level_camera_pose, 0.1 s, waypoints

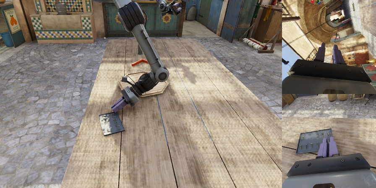R -127 558 740, -77 56 -31, -38 0 93, 10. L 263 185 1434, 5 -21 -98, 60 79 -14, 27. Base. Camera 595, 0 54 84, 100 -1 0
R468640435423556469462500593010 L566546609505479402560579486027 B500500500

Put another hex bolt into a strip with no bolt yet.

R462640432421556475466493594010 L566546608505479402559579486027
